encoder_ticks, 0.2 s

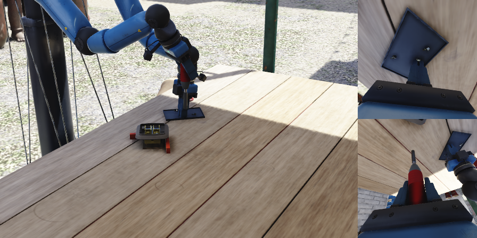R joints 3 42 76 26 -102 -52, 704 -148 238, 25 41 -88, -85 52 1, 38. L joints -20 33 56 8 -90 -95, 579 -2 18, -6 -12 -99, 91 -42 -1, 3. Torso joints 660. Base. Camera 1514 -1475 740, -50 77 -39, 84 54 -2
2078,2527,2908,2346,891,1456,38,1817,2425,2686,2139,1028,972,3,660,0,0,2048

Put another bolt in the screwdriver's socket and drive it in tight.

2078,2526,2910,2346,889,1457,28,1817,2424,2698,2139,1016,974,0,660,0,0,2048
